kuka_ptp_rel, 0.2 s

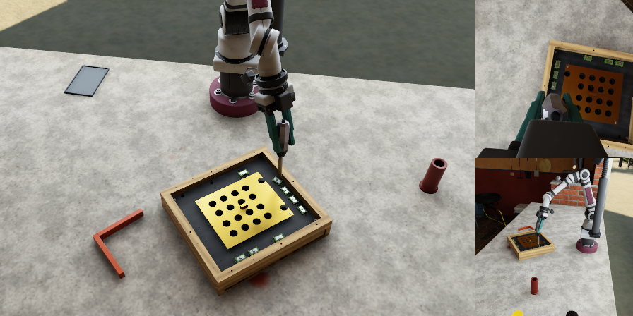R joints -19 12 117 6 39 -48, 368 165 197, 24 25 -94, 70 -71 -1, 29. Camera 1135 170 966, -67 -10 -73, -15 99 0

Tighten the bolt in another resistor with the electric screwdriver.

PTP_REL {A1 0.30, A2 0.18, A3 0.41, A4 0.56, A5 -0.58, A6 -0.55}
GRIP(0.0)
